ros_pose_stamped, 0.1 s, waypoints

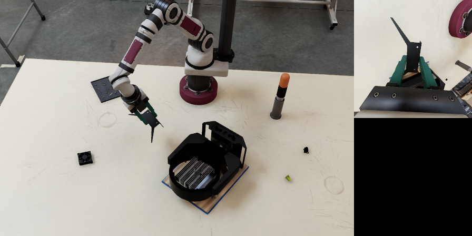R 302 -173 137, -18 34 -92, -58 72 38, 35. Camera 1338 30 1267, -68 -6 -73, -9 100 0
pose: {position: {x: 0.3023, y: -0.1726, z: 0.1367}, orientation: {x: 0.322, y: -0.926, z: -0.195, w: 0.031}}
gripper: {position: 0.0347}

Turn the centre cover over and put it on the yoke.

pose: {position: {x: 0.3402, y: -0.0912, z: 0.1686}, orientation: {x: 0.373, y: -0.913, z: -0.162, w: 0.017}}
gripper: {position: 0.0248}
